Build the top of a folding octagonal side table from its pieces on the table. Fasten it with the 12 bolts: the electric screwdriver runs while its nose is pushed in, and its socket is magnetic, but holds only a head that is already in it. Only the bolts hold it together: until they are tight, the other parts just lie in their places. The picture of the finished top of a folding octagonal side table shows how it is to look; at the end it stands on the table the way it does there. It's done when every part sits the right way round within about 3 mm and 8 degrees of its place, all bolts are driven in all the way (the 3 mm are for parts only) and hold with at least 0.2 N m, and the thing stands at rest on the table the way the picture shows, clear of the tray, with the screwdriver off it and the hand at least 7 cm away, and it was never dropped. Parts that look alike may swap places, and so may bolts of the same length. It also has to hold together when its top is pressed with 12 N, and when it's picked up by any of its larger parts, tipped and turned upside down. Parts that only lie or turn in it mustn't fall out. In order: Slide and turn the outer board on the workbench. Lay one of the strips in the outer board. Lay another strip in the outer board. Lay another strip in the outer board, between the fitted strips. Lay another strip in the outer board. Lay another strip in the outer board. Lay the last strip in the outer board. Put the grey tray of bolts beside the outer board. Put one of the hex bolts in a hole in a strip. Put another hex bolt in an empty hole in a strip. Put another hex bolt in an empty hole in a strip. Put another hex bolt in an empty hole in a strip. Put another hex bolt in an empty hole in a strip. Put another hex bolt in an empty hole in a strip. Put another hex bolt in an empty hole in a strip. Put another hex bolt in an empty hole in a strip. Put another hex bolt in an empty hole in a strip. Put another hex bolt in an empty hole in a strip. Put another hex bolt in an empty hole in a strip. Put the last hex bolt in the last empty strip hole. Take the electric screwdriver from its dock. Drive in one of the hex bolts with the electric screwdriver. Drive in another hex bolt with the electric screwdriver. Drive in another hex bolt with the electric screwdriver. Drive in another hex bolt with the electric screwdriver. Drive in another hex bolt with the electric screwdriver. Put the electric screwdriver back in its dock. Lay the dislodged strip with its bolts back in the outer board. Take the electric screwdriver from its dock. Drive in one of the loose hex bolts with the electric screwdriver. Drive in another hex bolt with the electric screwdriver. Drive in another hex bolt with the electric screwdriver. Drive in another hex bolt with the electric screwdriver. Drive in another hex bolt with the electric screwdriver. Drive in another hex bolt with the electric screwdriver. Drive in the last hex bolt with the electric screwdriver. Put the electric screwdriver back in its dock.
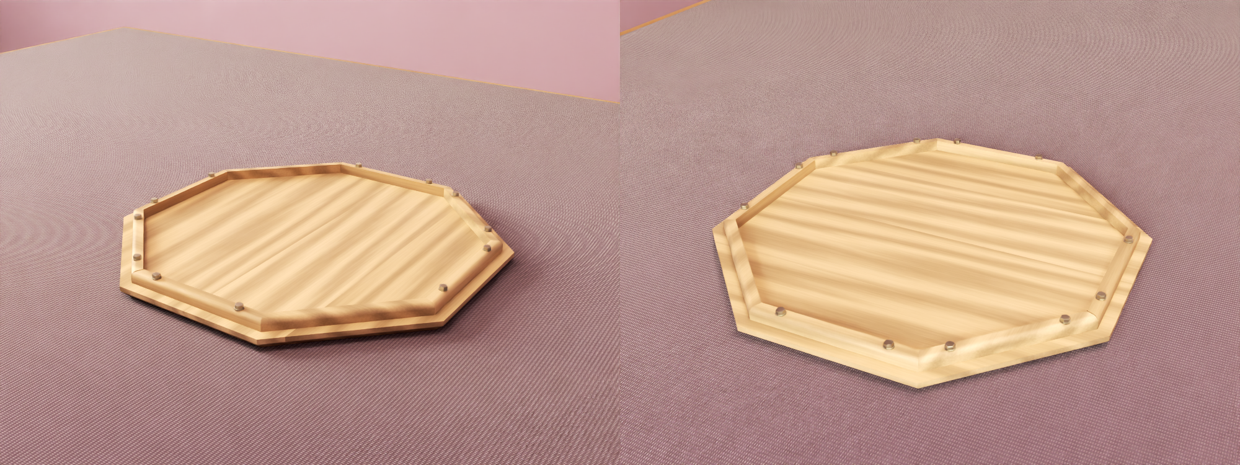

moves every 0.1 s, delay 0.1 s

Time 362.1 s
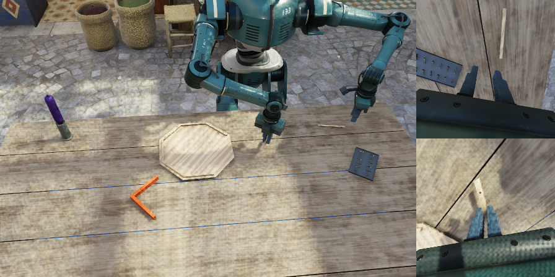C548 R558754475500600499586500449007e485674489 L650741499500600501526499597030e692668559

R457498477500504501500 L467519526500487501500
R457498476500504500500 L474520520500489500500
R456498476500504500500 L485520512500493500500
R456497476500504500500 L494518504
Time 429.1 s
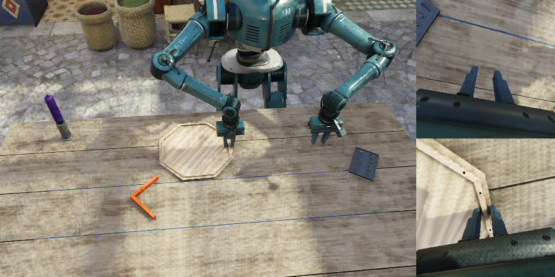C548 R523762479500600499599500512019e458676501 L610740464499600500400499492035e664671514

R498480502500503500500 L521502498500507500540
R493474506500509500500 L531504497500510500540
R486473512500518500500 L539505496500512500540
R480475517501527500510 L545506494500514500540
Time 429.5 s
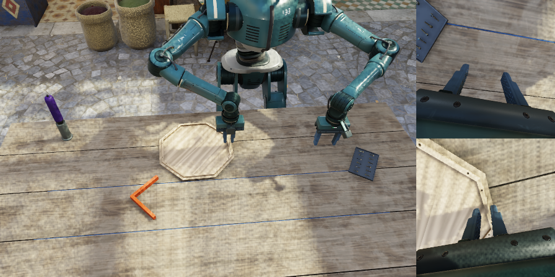C548 R520752481500600499600500499019e453671505 L622741462498600500400498506075e669671519

R476477521501532500500e474487523 L547505493500515500535
R476479522500532500500 L548505494500515500500
R480483519500527500500 L549505494499515500500
R485488515500521500500 L549507494499515500500
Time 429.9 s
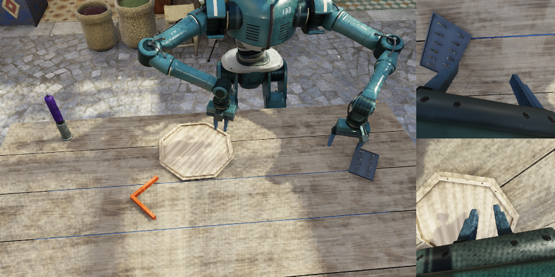C548 R511743490500600499590500456029e442667515 L642744460498600500404498527110e674670525

R491491509501515501500 L548505493500515500500
R495495505501509501500 L543506494500514499500
L532511495500511499500
L520515497500507500500
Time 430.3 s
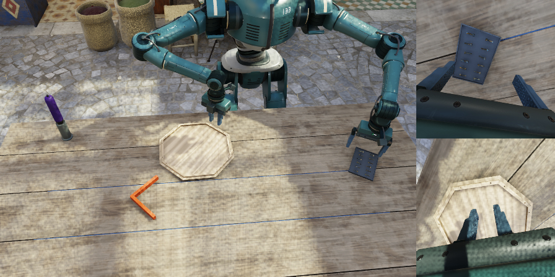C548 R509741492499600500582500443029e440666518 L660747457498600500411498545110e676672527

R500500500 L509515498
L503513499
L500508500
L500505500
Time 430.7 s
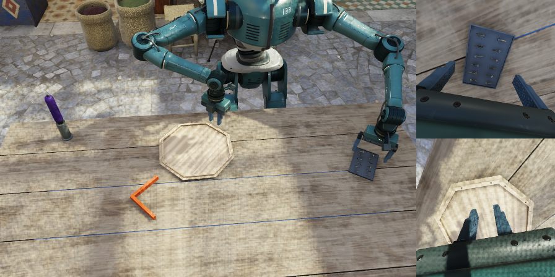C548 R509741492499600500583501444029e440666518 L663752457498600500412498548110e675674526

hold
hold
hold
hold
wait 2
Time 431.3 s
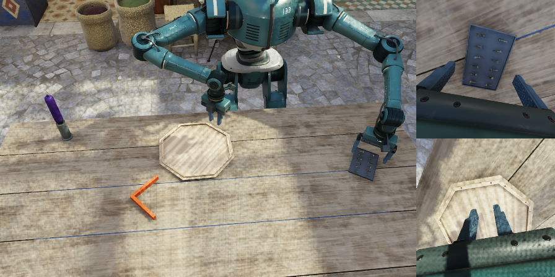C548 R509741492499600500583501444029e440666518 L663753457498600500412498547110e675674526

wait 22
L500502500
L500505500
L500511501
L500517501
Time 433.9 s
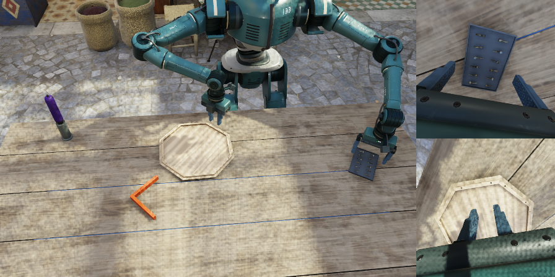C548 R509741492499600500583501444029e440666518 L663756457498600500412498547110e675675526

L501520501
L501519500500501499500
L501515499
L500512499
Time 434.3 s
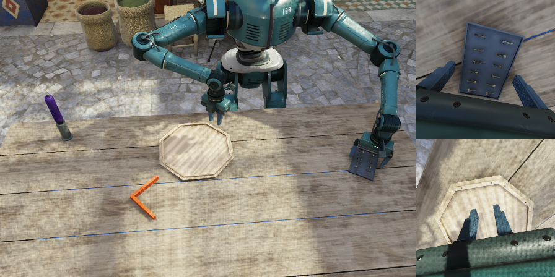C548 R509741492499600500583501444029e440666518 L663763457499600500412499548110e673679525

L501508499
L500504500
L500501500
hold
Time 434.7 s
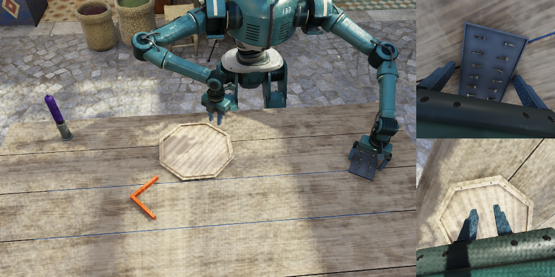C548 R509741492499600500583501444029e440666518 L663765457499600500412499548110e672680524

L500500500500500500470
hold
hold
hold
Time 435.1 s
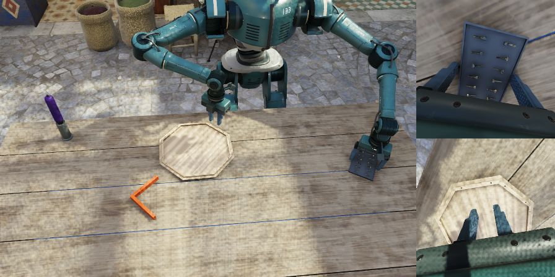C548 R509741492499600500583501444029e440666518 L663765457499600500412499548096e672680524

hold
hold
hold
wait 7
L501500499499500500500
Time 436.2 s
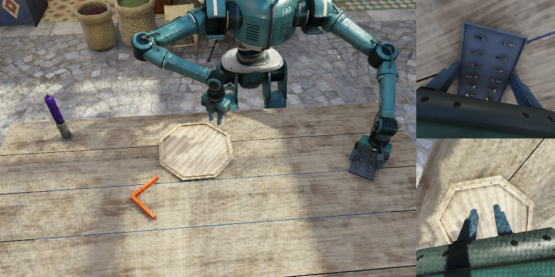C548 R509741492499600500583501444029e440666518 L663765457499600500412499548096e672680524

hold
hold
L501499500
L501497500
L500492500
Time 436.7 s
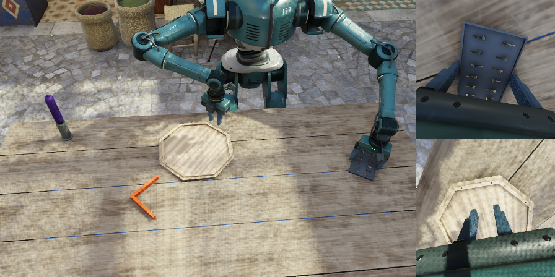C548 R509741492499600500583501444029e440666518 L663765457498600500412499548096e672680525

L500485500
L496478500
L492471501500499500500
L484472504500497500500
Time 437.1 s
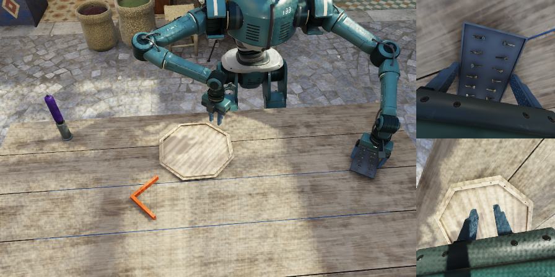C548 R509741492499600500583501444029e440666518 L662758457499600500412499548096e674677526

L473482507500496500500
L464494511500495500500
L461499512500494500500
L463499512500494500500
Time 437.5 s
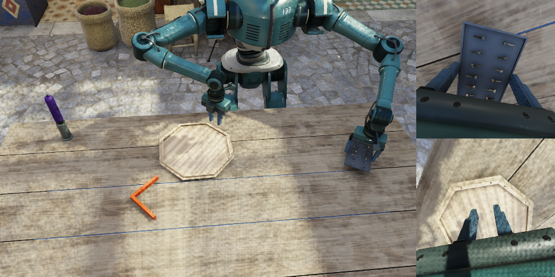C548 R509741492499600500583501444029e440666518 L651754461499600500409499542096e675675527

L463499512500494501500
L462499512500495501500e495500493
L461499511500495500500
L461498510500495500500
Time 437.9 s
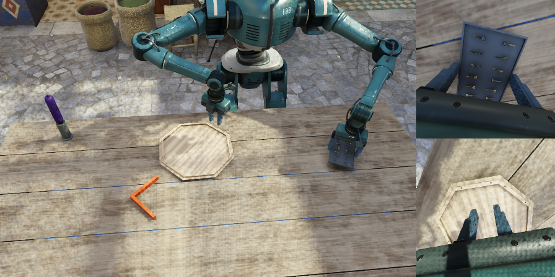C548 R509741492499600500583501444029e440667518 L635755466499600500406499534096e673676524

L462497510500494500500
L462498511500494501500
L461498510500494500500
L461498510500495500500
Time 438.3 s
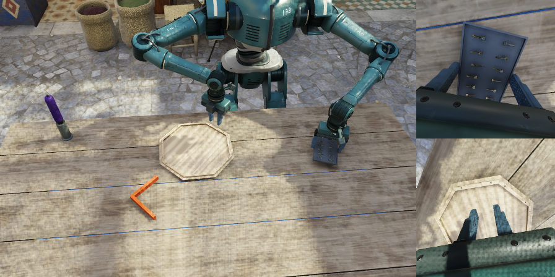C548 R509741492499600500583501444029e440667518 L617756470499600500403499525096e668678520

L462498512500495500500
L463499513500494501500e484503487
L462499512500494501500
L461498511500495500500
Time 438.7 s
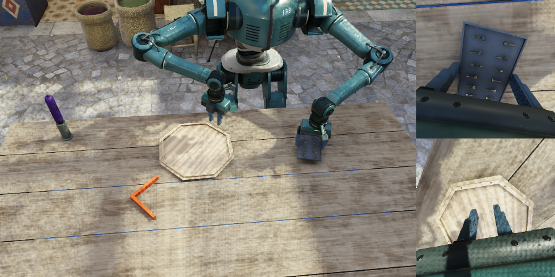C548 R509741492499600500583501444029e440667518 L601756475498600500401499516096e661680514

L461498511500495500500
L461499512500494500500
L462498511500494500500
L462497510500495500500
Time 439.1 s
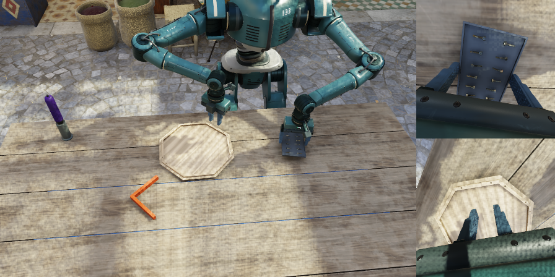C548 R509741492499600500583501444029e440667518 L585757480499600500400499508096e651683509

L462498511500495501500
L462499513500494501500
L462499513500494500500
L462498511500494500500
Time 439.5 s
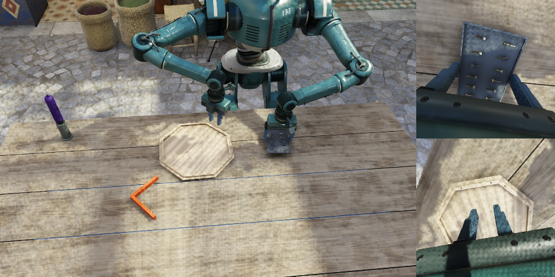C548 R509741492499600500583501444029e440667518 L569757485499600500400499499096e639686505

L464499511500495500500
L469501510500495500500
L477508508
L486513505500498500500
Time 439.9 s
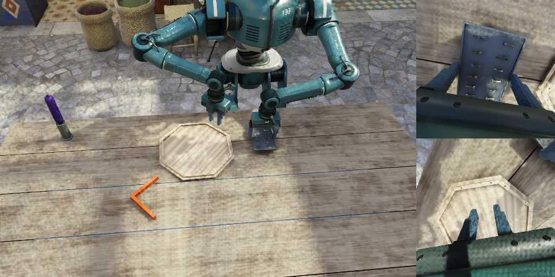C548 R509741492499600500583501444029e440667518 L557759488499600500400499493096e628690503

L494513503
L498509501
L501505500
L501502501
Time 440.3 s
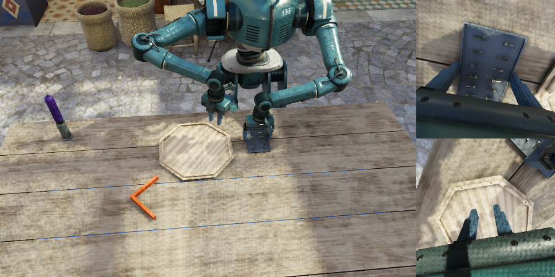C548 R509741492499600500583501444029e440667518 L554765489499600500400499492096e626692504

L501500501500500500500
hold
hold
hold
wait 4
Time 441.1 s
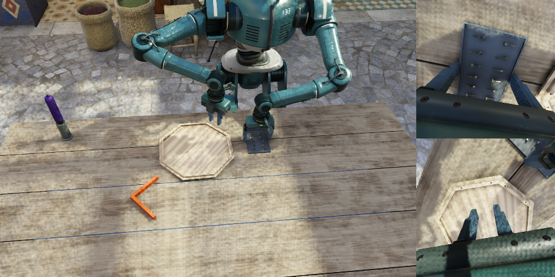C548 R509741492499600500583501444029e440667518 L554765489499600500400499492096e626692504

hold
hold
hold
hold
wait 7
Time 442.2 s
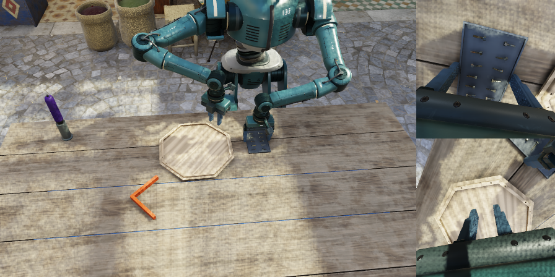C548 R509741492499600500583501444029e440667518 L554765489499600500400499492096e626692504

hold
hold
hold
hold
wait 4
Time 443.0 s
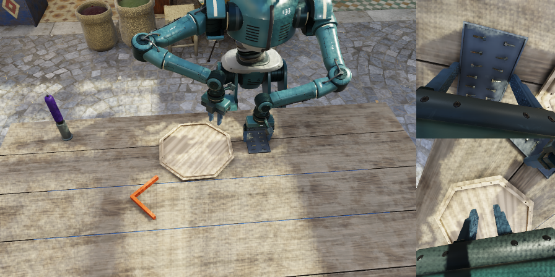C548 R509741492499600500583501444029e440667518 L554765489499600500400498492096e626692504

hold
hold
hold
hold
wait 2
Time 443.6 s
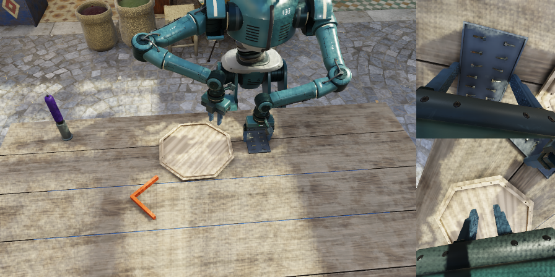C548 R509741492499600500583501444029e440667518 L554765489499600500400499492096e626692504

hold
hold
hold
hold
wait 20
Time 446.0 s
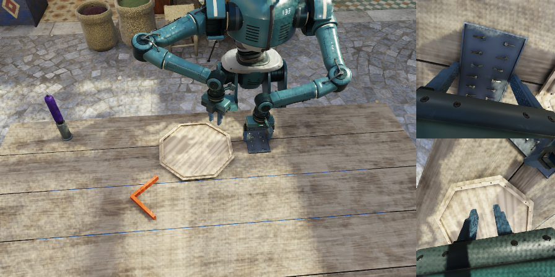C548 R509741492499600500583501444029e440667518 L554765489499600500400499492096e626692504

hold
hold
hold
hold
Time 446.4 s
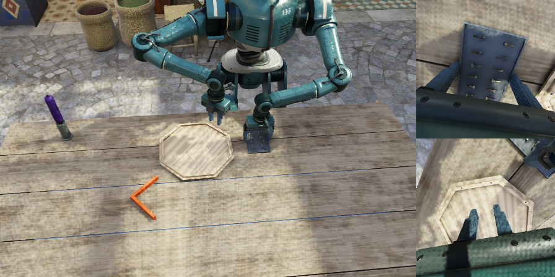C548 R509741492499600500583501444029e440667518 L554765489499600500400499492096e626692504

hold
hold
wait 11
L500503500500499499514
hold
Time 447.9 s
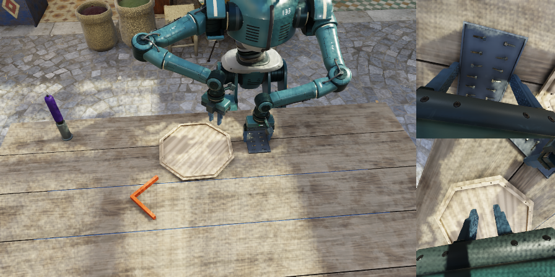C548 R509741492499600500583501444029e440667518 L554765489499600500400499492096e626692504

hold
L501502500500500500500
R499500499500502500500 L501499500
R497500497500505500500 L500495500
